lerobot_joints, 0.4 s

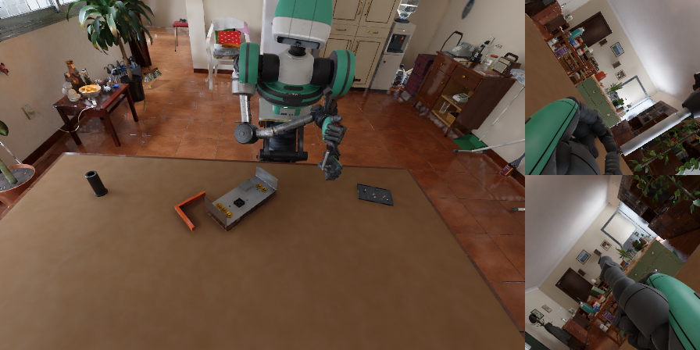R joints 41 1 -66 112 127 72 -33, 484 159 1098, 69 72 8, 71 -70 12, 0, tips 67 93 80, 22 38 71, 5 32 59, -11 31 59, -28 40 70. L joints -21 6 -6 120 139 -16 -42, 450 107 910, 54 -82 21, -82 -56 -7, 0, tips 17 -39 106, 20 -52 108, 7 -45 65, -10 -42 58, -22 -41 52. Torso joints 229. Base. Camera 1157 -175 1515, -74 5 -68, 1 100 7
{"right_j1.pos": 41.1, "right_j2.pos": 0.6, "right_j3.pos": -65.8, "right_j4.pos": 112.1, "right_j5.pos": 127.4, "right_j6.pos": 71.6, "right_j7.pos": -32.7, "right_grip.pos": 0, "right_thumb_x.pos": 67.3, "right_thumb_y.pos": 93.5, "right_thumb_z.pos": 79.6, "right_index_x.pos": 21.7, "right_index_y.pos": 38.2, "right_index_z.pos": 70.7, "right_middle_x.pos": 5.3, "right_middle_y.pos": 32.4, "right_middle_z.pos": 59.4, "right_ring_x.pos": -11.1, "right_ring_y.pos": 30.9, "right_ring_z.pos": 58.7, "right_little_x.pos": -27.7, "right_little_y.pos": 39.8, "right_little_z.pos": 70.0, "left_j1.pos": -20.8, "left_j2.pos": 5.8, "left_j3.pos": -5.6, "left_j4.pos": 119.6, "left_j5.pos": 139.5, "left_j6.pos": -16.0, "left_j7.pos": -42.1, "left_grip.pos": 0, "left_thumb_x.pos": 17.1, "left_thumb_y.pos": -39.0, "left_thumb_z.pos": 106.3, "left_index_x.pos": 19.5, "left_index_y.pos": -51.7, "left_index_z.pos": 108.0, "left_middle_x.pos": 6.7, "left_middle_y.pos": -44.5, "left_middle_z.pos": 64.5, "left_ring_x.pos": -10.1, "left_ring_y.pos": -42.4, "left_ring_z.pos": 57.5, "left_little_x.pos": -21.5, "left_little_y.pos": -41.5, "left_little_z.pos": 52.0, "t1.pos": 228.8, "forward.pos": 0.0, "left.pos": 0.0, "turn_left.pos": 0.0}

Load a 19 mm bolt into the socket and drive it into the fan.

{"right_j1.pos": 41.1, "right_j2.pos": 0.5, "right_j3.pos": -65.8, "right_j4.pos": 112.2, "right_j5.pos": 127.5, "right_j6.pos": 71.7, "right_j7.pos": -33.0, "right_grip.pos": 0, "right_thumb_x.pos": 64.0, "right_thumb_y.pos": 95.3, "right_thumb_z.pos": 79.7, "right_index_x.pos": 22.3, "right_index_y.pos": 38.9, "right_index_z.pos": 67.0, "right_middle_x.pos": 5.2, "right_middle_y.pos": 34.9, "right_middle_z.pos": 56.8, "right_ring_x.pos": -11.2, "right_ring_y.pos": 32.5, "right_ring_z.pos": 55.8, "right_little_x.pos": -27.9, "right_little_y.pos": 40.6, "right_little_z.pos": 68.3, "left_j1.pos": -20.9, "left_j2.pos": 5.9, "left_j3.pos": -5.7, "left_j4.pos": 119.9, "left_j5.pos": 139.4, "left_j6.pos": -15.8, "left_j7.pos": -42.0, "left_grip.pos": 0, "left_thumb_x.pos": 17.2, "left_thumb_y.pos": -40.5, "left_thumb_z.pos": 105.3, "left_index_x.pos": 19.6, "left_index_y.pos": -49.8, "left_index_z.pos": 106.0, "left_middle_x.pos": 6.7, "left_middle_y.pos": -44.0, "left_middle_z.pos": 68.6, "left_ring_x.pos": -10.1, "left_ring_y.pos": -41.3, "left_ring_z.pos": 60.6, "left_little_x.pos": -21.5, "left_little_y.pos": -40.4, "left_little_z.pos": 54.6, "t1.pos": 228.9, "forward.pos": 0.0, "left.pos": 0.1, "turn_left.pos": 0.0}
